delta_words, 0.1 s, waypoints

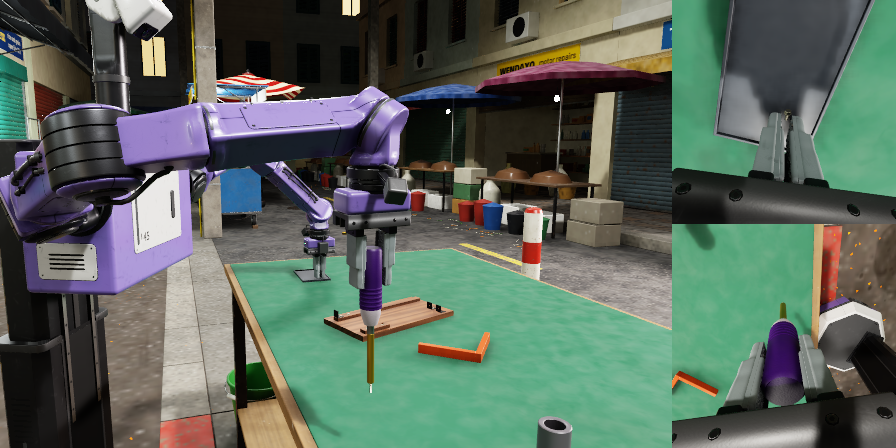R 47 180 691, -1 100 4, -91 1 -42, 31. L -57 426 1668, 0 100 0, 93 0 38, 8. Base. Camera 1203, 0 15 99, 100 0 0

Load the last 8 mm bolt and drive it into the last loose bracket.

R left 1 up 1 away 1 close 10 L down 2 tipaway 0 open 1 B500500499
